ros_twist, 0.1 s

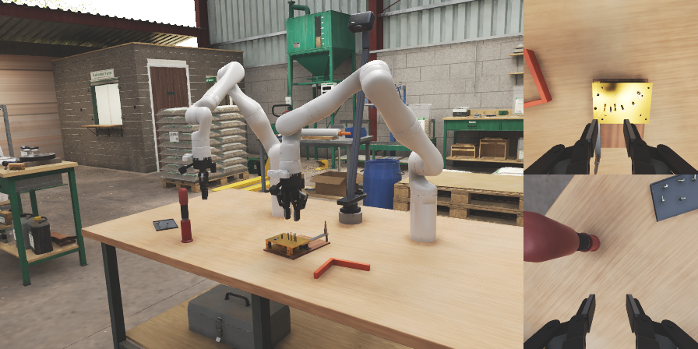R 463 -408 941, 0 0 -100, -73 -69 0, 43. L 436 4 904, 0 0 -100, -11 -99 0, 35. Camera 1568 829 1297, -75 -63 -18, -64 77 -5

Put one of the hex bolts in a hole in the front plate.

right_twist: {linear: {x: -0.026, y: -0.211, z: -0.040}, angular: {x: 0.01, y: 0.01, z: 0.61}}
right_gripper: {position: 0.040}
left_twist: {linear: {x: 0.000, y: 0.000, z: 0.000}, angular: {x: 0.00, y: 0.00, z: 0.00}}
left_gripper: {position: 0.035}
